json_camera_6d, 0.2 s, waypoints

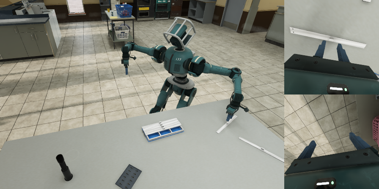R -151 -234 1633, -1 82 57, 10 57 -82, 110. L 707 194 1360, 0 82 57, -77 37 -52, 38. Base. Camera 999, 0 -82 -57
{"right": {"position": [-0.151, -0.234, 1.633], "rotation": [0.995, -0.054, 0.088, 0.103, 0.566, -0.818], "gripper": 0.110}, "left": {"position": [0.707, 0.194, 1.360], "rotation": [0.639, 0.438, -0.632, -0.769, 0.365, -0.525], "gripper": 0.038}, "base": [0.000, 0.000, 0.000]}

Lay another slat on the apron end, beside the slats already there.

{"right": {"position": [-0.151, -0.234, 1.633], "rotation": [0.995, -0.054, 0.088, 0.103, 0.566, -0.818], "gripper": 0.110}, "left": {"position": [0.707, 0.197, 1.362], "rotation": [0.639, 0.438, -0.632, -0.769, 0.365, -0.525], "gripper": 0.035}, "base": [0.000, 0.000, 0.000]}
